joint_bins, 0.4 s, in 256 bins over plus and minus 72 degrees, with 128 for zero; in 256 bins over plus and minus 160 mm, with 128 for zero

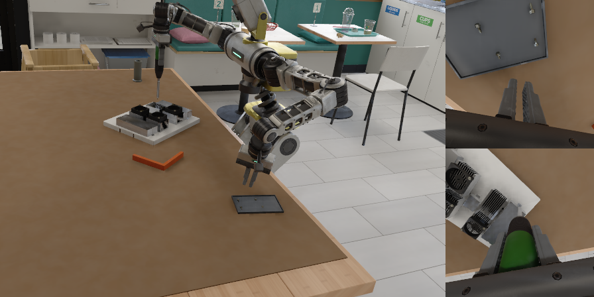R joints 108 51 -86 114 -72 101 -114, 377 -191 229, 1 0 -100, 0 -100 0, 37. L joints 63 104 -81 95 -72 74 39, 277 532 49, 2 -23 -97, 79 -59 15, 10. Torso joints 317. Base. Camera 946 1704 818, -39 -81 -44, -92 38 11

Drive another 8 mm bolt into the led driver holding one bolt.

128 128 128 128 128 128 128 0 121 130 130 122 112 122 161 24 128 128 128 128
